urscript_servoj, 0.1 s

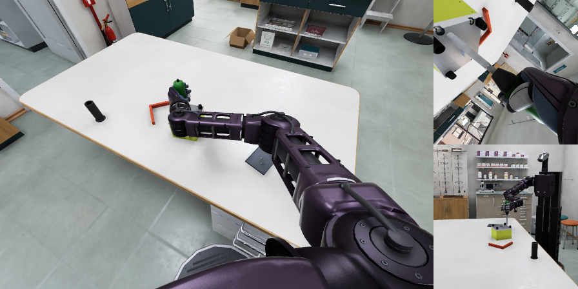R joints 63 22 -82 85 -17 -70 2, 668 -89 992, 70 -70 -14, 70 71 -9, 0, tips 13 37 100, 18 38 104, 5 28 99, -10 38 102, -24 40 91. Torso joints 696. Base. Head -18 54. Camera 121 -25 1407, 56 -18 -81, -31 -95 0
servoj([1.0923, 0.3846, -1.4319, 1.4866, -0.2947, -1.2173, 0.0415])
rq_move(255)
set_thumb([0.013, 0.037, 0.100])
set_index([0.018, 0.038, 0.104])
set_middle([0.005, 0.028, 0.099])
set_ring([-0.010, 0.038, 0.102])
set_little([-0.024, 0.040, 0.091])
set_torso([0.696])
set_base([0.000, 0.000, 0.0000])
set_head([-0.3158, 0.9411])

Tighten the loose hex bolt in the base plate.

servoj([1.1204, 0.3216, -1.4175, 1.4198, -0.2716, -1.2100, 0.0179])
set_thumb([0.018, 0.061, 0.087])
set_index([0.014, 0.009, 0.081])
set_middle([0.005, 0.026, 0.097])
set_ring([-0.010, 0.039, 0.102])
set_little([-0.024, 0.038, 0.090])
set_base([0.000, 0.000, -0.0001])
